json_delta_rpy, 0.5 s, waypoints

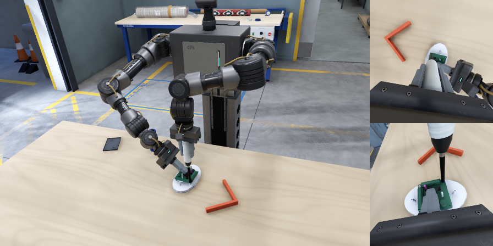R 507 47 49, 0 79 -61, 100 0 0, 0. L 542 87 181, 1 1 -100, 0 -100 -1, 30. Base. Camera 1323 507 865, -75 -40 -52, -43 90 -7

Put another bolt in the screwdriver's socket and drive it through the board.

{"right": {"position": {"x": 0.9, "y": 0.3, "z": -3.6}, "rotation": {"roll": -0.4, "pitch": 0.2, "yaw": 0.0}}, "left": {"position": {"x": 1.2, "y": 2.0, "z": -6.2}, "rotation": {"roll": -1.1, "pitch": 0.7, "yaw": 0.3}, "grip": 0.18}, "base": {"forward": 0.1, "left": 0.0, "turn_left": 0.0}}
